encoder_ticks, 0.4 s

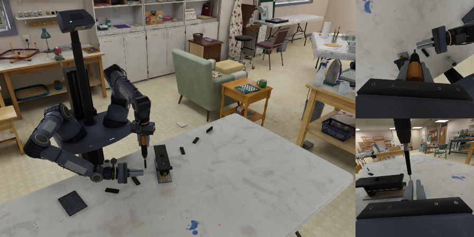R joints 26 77 34 92 87 31 5, 573 48 139, 43 89 -12, 90 -43 -1, 7. L joints -44 56 -53 60 22 82 135, 575 76 314, -1 1 -100, -73 -69 0, 28. Torso joints 548. Base. Camera 1545 -437 1081, -70 52 -50, 59 81 1
2345,2923,2433,3098,3032,2406,2108,7,1553,2682,1441,2729,2293,2978,3587,28,548,0,0,2048

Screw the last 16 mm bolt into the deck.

2389,2891,2415,3139,3003,2434,2120,9,1537,2560,1448,2878,2213,2925,3281,0,549,0,0,2048
